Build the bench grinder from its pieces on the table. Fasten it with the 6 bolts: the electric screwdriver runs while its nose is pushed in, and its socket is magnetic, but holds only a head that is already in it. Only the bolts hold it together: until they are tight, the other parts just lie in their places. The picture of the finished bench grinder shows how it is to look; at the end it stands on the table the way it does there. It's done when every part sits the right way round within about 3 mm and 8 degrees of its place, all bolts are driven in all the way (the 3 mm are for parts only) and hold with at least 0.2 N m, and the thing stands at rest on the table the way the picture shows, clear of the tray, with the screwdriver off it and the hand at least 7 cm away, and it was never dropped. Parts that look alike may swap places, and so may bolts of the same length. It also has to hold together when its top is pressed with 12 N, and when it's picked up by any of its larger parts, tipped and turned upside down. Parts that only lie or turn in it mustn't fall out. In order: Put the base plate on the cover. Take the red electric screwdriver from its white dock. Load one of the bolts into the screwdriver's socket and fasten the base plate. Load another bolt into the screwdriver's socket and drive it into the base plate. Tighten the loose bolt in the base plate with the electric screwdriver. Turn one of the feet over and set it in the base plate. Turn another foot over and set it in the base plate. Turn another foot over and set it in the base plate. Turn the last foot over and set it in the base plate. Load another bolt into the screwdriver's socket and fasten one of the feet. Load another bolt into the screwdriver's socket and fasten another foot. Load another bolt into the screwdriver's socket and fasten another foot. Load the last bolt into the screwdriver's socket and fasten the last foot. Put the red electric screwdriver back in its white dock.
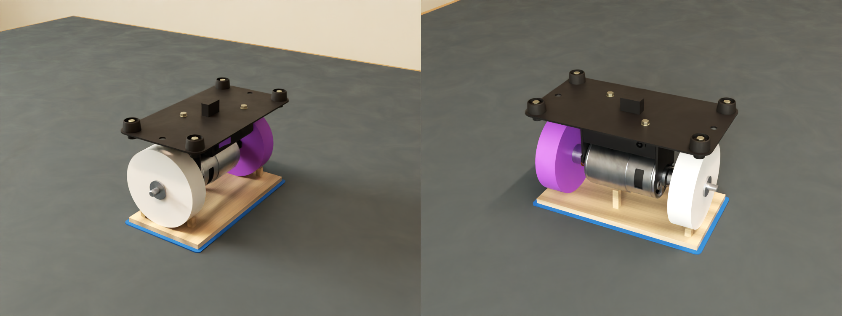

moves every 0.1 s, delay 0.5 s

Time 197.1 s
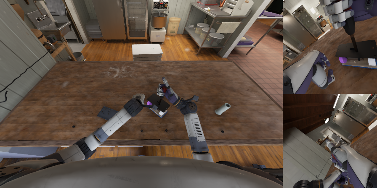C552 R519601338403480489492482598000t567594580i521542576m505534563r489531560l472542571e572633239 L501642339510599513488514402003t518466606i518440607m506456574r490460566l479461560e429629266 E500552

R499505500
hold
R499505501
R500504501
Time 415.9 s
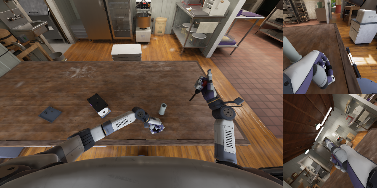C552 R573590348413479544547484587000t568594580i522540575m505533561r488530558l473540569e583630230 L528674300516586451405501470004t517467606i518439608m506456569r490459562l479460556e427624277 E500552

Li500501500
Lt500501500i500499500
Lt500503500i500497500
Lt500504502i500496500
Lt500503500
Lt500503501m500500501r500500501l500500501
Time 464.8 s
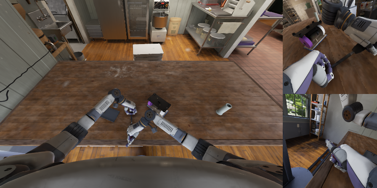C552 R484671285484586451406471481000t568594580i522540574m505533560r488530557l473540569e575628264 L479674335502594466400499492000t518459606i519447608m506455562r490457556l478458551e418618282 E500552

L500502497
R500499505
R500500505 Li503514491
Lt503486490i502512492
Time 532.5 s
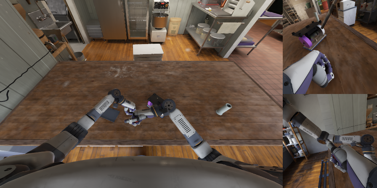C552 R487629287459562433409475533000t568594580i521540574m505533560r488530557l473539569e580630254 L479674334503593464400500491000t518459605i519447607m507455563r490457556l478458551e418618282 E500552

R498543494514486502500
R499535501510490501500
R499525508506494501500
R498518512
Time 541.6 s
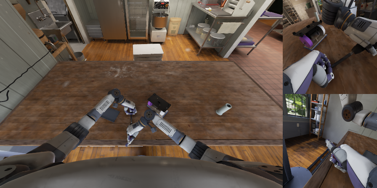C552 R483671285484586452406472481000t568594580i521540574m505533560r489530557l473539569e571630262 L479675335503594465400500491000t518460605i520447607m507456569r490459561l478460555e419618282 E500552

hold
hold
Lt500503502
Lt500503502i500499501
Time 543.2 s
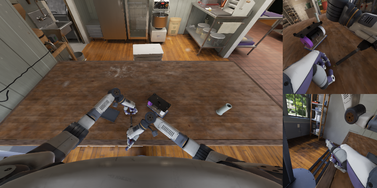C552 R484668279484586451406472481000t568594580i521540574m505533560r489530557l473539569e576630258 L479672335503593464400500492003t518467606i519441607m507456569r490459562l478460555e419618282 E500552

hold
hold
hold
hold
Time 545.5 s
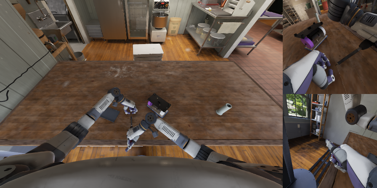C552 R484668278484586451406472481000t568594580i521540574m505533560r489530557l473539569e576630258 L479672335503593464400500491003t517466606i518440607m506457574r490460566l479461559e418618282 E500552

hold
R500499498
R500498495
R500493492500502500500
R501484491497504500500
R501473492494508499500
R500463497490512498500
R498456504487515498500
R497454511485516499500
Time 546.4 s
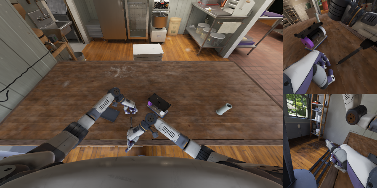C552 R484667277484586451406472481000t568594580i521540574m505533560r489530557l473539569e576630256 L479672335503593464400500491003t517466606i518440607m506457574r490460566l479461559e418618282 E500552

R498453515485517500500
R500454517485518501500
R502454519484518502500
R503456521484518503500
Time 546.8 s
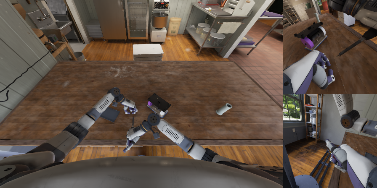C552 R484654275478580444404472498000t568594580i521540574m505533560r489530557l473539569e579630254 L479672335503593464400500491003t517466606i518440607m506457574r490460566l479461559e418618282 E500552

R505456524484518504500e500501496
R508459527485518505500 L501499500500499500500
R511462528486518506500 L503495499501496500500
R514464530486518508500 L506488498502491500500
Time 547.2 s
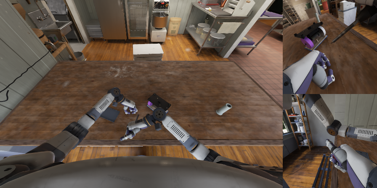C552 R483638280466568436406474523000t568594580i521540574m505533560r489530557l473539569e580630253 L479672335503593464400500491003t517466606i518440607m506457574r490460566l479461559e418618282 E500552

R517465531486518509500 L510481496504484499500
R520468531487518509500 L515475494505477499500
R523470531488518510500 L519472493506472499500
R526473530489518511500 L521471491507470500500
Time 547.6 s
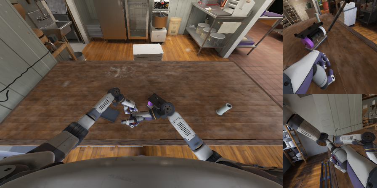C552 R485620291444550434418477552000t568594580i521539574m505533560r489530557l473539569e581630251 L479671335503593465401500490003t517466606i518440607m506457574r490460566l479461559e418618281 E500552

R529476530490517512500 L522473490507470500500t500499500i500501500
R532478528491517512500e498502483 L522475491507470501500t500497499i500503499m500500498r500499498l500499498
R534480527492517513500 L524476492506470501500t500500501i500500501m500500501r499500500l500499500
R536482525493517513500 L524477492506470502500m500500501l500500501
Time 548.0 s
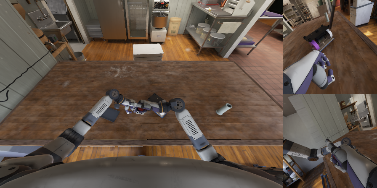C552 R491608302426533441434479572000t568594580i521539574m505533560r489530557l473539569e582630249 L484664334511595471405501468003t517466606i518440607m506457574r490460566l479461559e414620275 E500552

R539485525493517514500 L524478491506470503500t500501501i500499501r500500501
R541488523494517514500 L523481491506470504500e540515478
R540493520495516513500 L523483492506470504500e537510488
R534499515497514511500 L522485492505471505500e531505500
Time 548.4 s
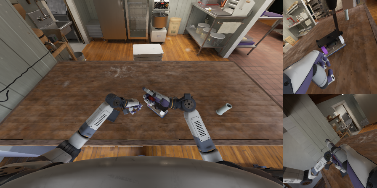C552 R502598314411512457455481587000t567594580i521539574m505533560r489530557l473539569e583630244 L492654332519597487425506434001t517465606i518441607m506457573r490460565l479461559e413625263 E500552

R525503510498510508500 L519487493504474505500e525502510
R514505505499505505500 L514491495503481504500e517499514
R506505503500502502500 L509495497502488503500e509498514
hold
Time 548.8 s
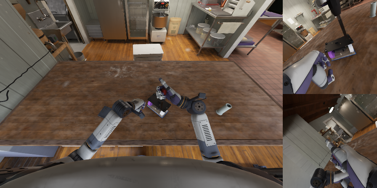C552 R518591325402490480482484597000t567594580i521539574m505533560r489530557l473539569e580631235 L502645329518598505460511409002t517465607i518440608m506457574r490460566l479461560e428632252 E500552

L501499500500498501500
hold
R500500499
R500500499499500499500
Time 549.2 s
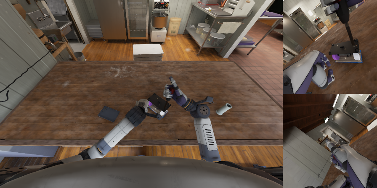C552 R525592328402481490493485599000t567594580i521539574m505533560r489530557l473539569e576632231 L508641327511598513486515402002t517465607i518440608m506457574r490460566l479461560e435633256 E500552

hold
hold
hold
hold
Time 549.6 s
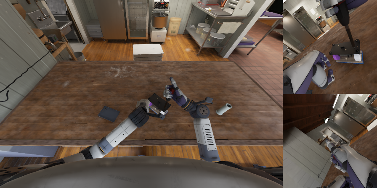C552 R525593328402481490493484599000t567594580i521539574m505533560r489530557l473539569e576632231 L508640327510599514488515402002t517465607i518440608m506457574r490460566l479461560e436632257 E500552

hold
hold
hold
hold
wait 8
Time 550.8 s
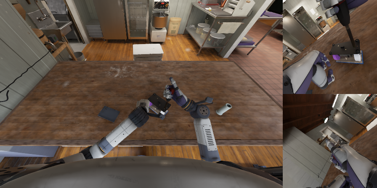C552 R525593328402482490493485599000t567594580i521539574m505533560r489530557l473539569e577632231 L508641327510599514488515402002t517465607i518440608m506457574r490460566l479461560e436632257 E500552

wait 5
L500500500500501500500
R501501499 L501500504500504500500
R501503498 L503500510500509500500e490495514
R502506497 L506501518500517500500e481489529
R502507496501500500500 L509501525500524500500
R502507496 L511500530500528500500
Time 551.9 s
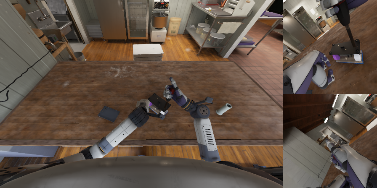C552 R525593328402482490493485599000t567594580i521539574m505533560r489530557l473539569e577632231 L508641327510599513487515402002t517465607i518440608m506457574r490460566l479461560e436632257 E500552

R501505497 L513499532499530499500
L513499532500531499500
L512499532500531499500
L511499530500530499500
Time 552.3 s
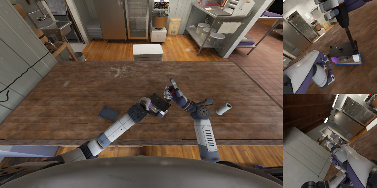C552 R526594327402482490493485599000t567594580i521539574m505533560r489530557l473539569e576632230 L510641332511599512472515405002t517465607i518440608m506457574r490460566l479461560e432631262 E500552

L509499527500527499500
L507499521500520499500
L505499515500513499500
L503499507
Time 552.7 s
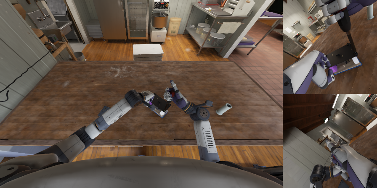C552 R526596326402481490493484599000t567594580i521539574m505533560r489530557l473539569e575632228 L516641345514599505434514426002t517465607i518440608m506457574r490460566l479461560e426620282 E500552

L501499502500503500500
hold
L500500500500500500500
hold
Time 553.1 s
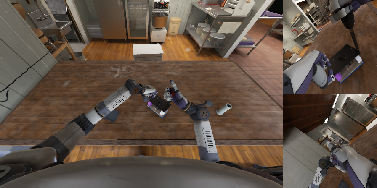C552 R526596326402481490493485599000t567594580i521539574m505533560r489530557l473539569e575632228 L518641353516599500416514447002t517465607i518440608m506457574r490460566l479461560e426612292 E500552

hold
hold
hold
hold
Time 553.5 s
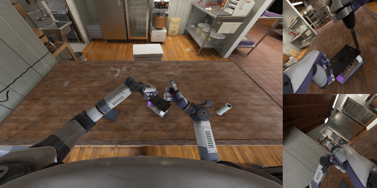C552 R526596326402481490493484599000t567594580i521539574m505533560r489530557l473539569e576632228 L519641354516599500415514449002t517465607i518440608m506457574r490460566l479461560e427612293 E500552

hold
hold
hold
hold
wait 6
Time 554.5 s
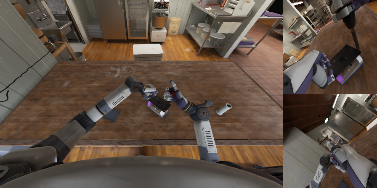C552 R526596326402481490493484599000t567594580i521539574m505533560r489530557l473539569e576632228 L519641354516599500415514449002t517465607i518440608m506457574r490460566l479461560e427612293 E500552

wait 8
R500500500
R500502501
R500503502
R500503503
R500502502
R500502501
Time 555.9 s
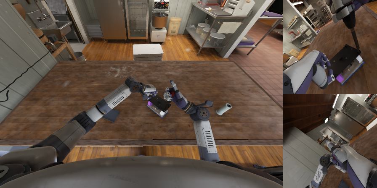C552 R526596326402481490493484599000t567594580i521539574m505533560r489530557l473539569e576632228 L519641354516599500415514449002t517465607i518440608m506457574r490460566l479461560e427612293 E500552

R500502500
R500503499
R500503499
R500500500
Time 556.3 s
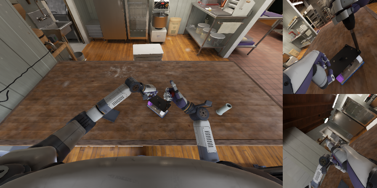C552 R526597327402481490493484599000t567594580i521539574m505533560r489530557l473539569e575632229 L519641354516599500415514449002t517465607i518440608m506457574r490460566l479461560e427612293 E500552

hold
hold
hold
hold
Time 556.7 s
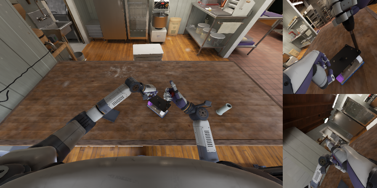C552 R527598327402481490493484599000t567594580i521539574m505533560r489530557l473539569e575632229 L519641354516599500415514449002t517465607i518440608m506457574r490460566l479461560e427612293 E500552

hold
hold
hold
R501499499
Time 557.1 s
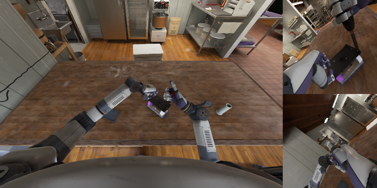C552 R527598327402482490493484599000t567594580i521539574m505533560r489530557l473539569e575632229 L519641354516599500415514449002t517465607i518440608m506457574r490460566l479461560e427612293 E500552

R501500499
hold
R500502500
R500502499
hold
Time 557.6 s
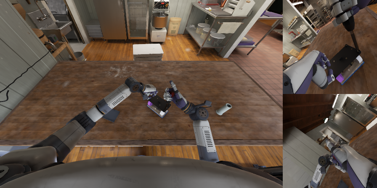C552 R527598327402481490493485599000t567594580i521539574m505533560r489530557l473539569e575632229 L519641354516599500415514449002t517465607i518440608m506457574r490460566l479461560e427612293 E500552

R499501498
hold
hold
hold
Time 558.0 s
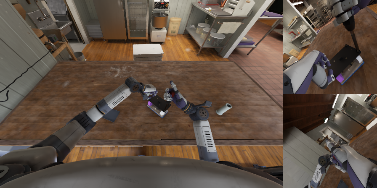C552 R527598327402481490493484599000t567594580i521539574m505533560r489530557l473539569e575632228 L519641354516599500415514449002t517465607i518440608m506457574r490460566l479461560e427612293 E500552

hold
hold
hold
R500500500
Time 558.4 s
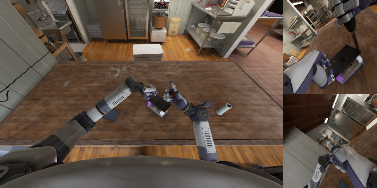C552 R527599327402481490493484599000t567594580i521539574m505533560r489530557l473539569e575632228 L519641354516599500415514449002t517465607i518440608m506457574r490460566l479461560e427612293 E500552

R500501500
hold
R499501499
R499502499
R498502499
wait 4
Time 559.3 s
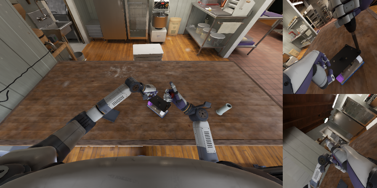C552 R526599326402481490493484599000t567594580i521539574m505533560r489530557l473539569e574632228 L519641354516599500415514449002t517465607i518440608m506457574r490460566l479461560e427612293 E500552

hold
hold
hold
hold
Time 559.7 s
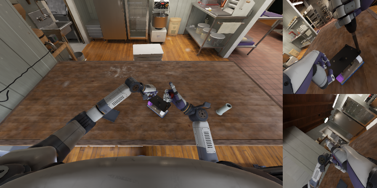C552 R526600326402482490493484598000t567594580i521539574m505533560r489530557l473539569e574632228 L519641354516599500415514449002t517465607i518440608m506457574r490460566l479461560e427612293 E500552

R500501501
R500501502
hold
R501501502
R501501502
R500501503
hold
R500501502
hold
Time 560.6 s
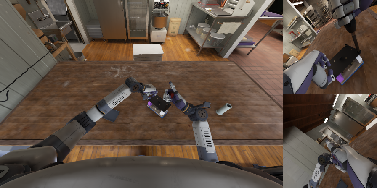C552 R526600327402482490493484599000t567594580i521539574m505533560r489530557l473539569e575632228 L519641354516599500415514449002t517465607i518440608m506457574r490460566l479461560e427612293 E500552

R500500501
hold
hold
hold
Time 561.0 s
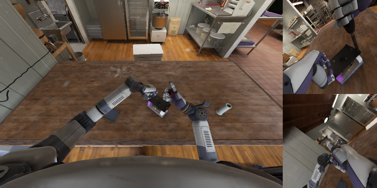C552 R526600328402482490493485599000t567594580i521539574m505533560r489530557l473539569e575632229 L519641354516599500415514449002t517465607i518440608m506457574r490460566l479461560e427612293 E500552

hold
R500501500
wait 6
R500501499
R500502499
R500502499
R500503500
R499504500
R499505500
R499505500
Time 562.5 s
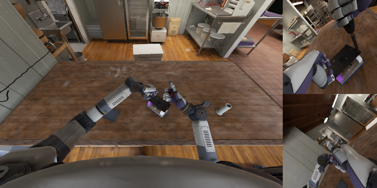C552 R526600327402482490493485599000t567594580i521539574m505533560r489530557l473539569e575632229 L519641354516599500415514449002t517465607i518440608m506457574r490460566l479461560e427612293 E500552

hold
hold
hold
hold
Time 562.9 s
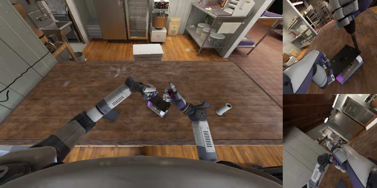C552 R526600327402482490493484598000t567594580i521539574m505533560r489530557l473539569e574633228 L519641354516599500415514449002t517465607i518440608m506457574r490460566l479461560e427612293 E500552

hold
hold
hold
hold
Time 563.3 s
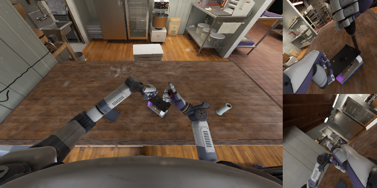C552 R526601327402483490493484598000t568594580i521539574m505533560r489530557l473539569e574633229 L519641354516599500415514449002t517465607i518440608m506457574r490460566l479461560e427612293 E500552

hold
hold
hold
hold
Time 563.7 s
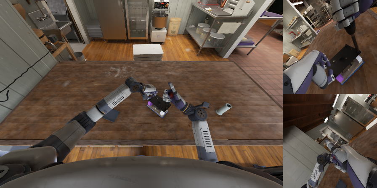C552 R526601327402483490493484598000t568594580i521539574m505533560r489530557l473539569e574632229 L519641354516599500415514449002t517465607i518440608m506457574r490460566l479461560e427612293 E500552

hold
hold
hold
hold
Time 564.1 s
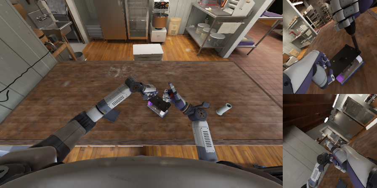C552 R526601327402483490493484598000t567594580i521539574m505533560r489530557l473539569e574632228 L519641354516599500415514449002t517465607i518440608m506457574r490460566l479461560e427612293 E500552

hold
R500503500
hold
hold
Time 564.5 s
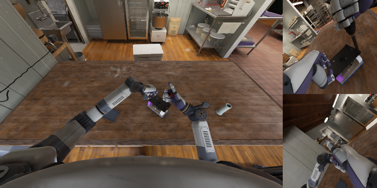C552 R526601327402483490493484598000t567594580i521539574m505533560r489530557l473539569e574632228 L519641354516599500415514449002t517465607i518440608m506457574r490460566l479461560e427612293 E500552

R500503501
hold
R500503501
R500503500
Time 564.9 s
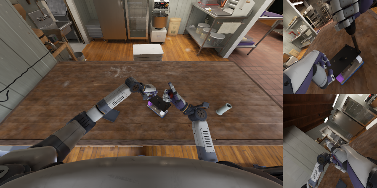C552 R526601327402483490493484598000t567594580i521539574m505533560r489530557l473539569e574633228 L519641354516599500415514449002t517465607i518440608m506457574r490460566l479461560e427612293 E500552

hold
R500503500
R500503501
hold
